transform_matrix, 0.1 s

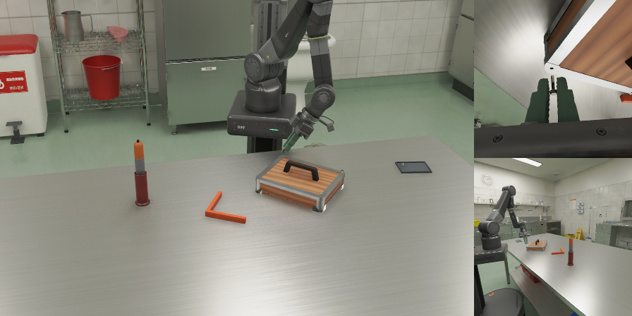R 360 121 94, 11 -51 -85, 98 18 2, 8. Base. Camera 2184 189 1005, -88 -12 -47, -14 99 1
matrix: -0.144 0.983 0.111 0.360 0.838 0.181 -0.515 0.121 -0.526 0.018 -0.850 0.094; gripper: 0.008
base: 0.000 0.000 0.000

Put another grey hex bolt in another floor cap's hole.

matrix: -0.142 0.984 0.111 0.361 0.834 0.179 -0.521 0.120 -0.532 0.018 -0.846 0.090; gripper: 0.006
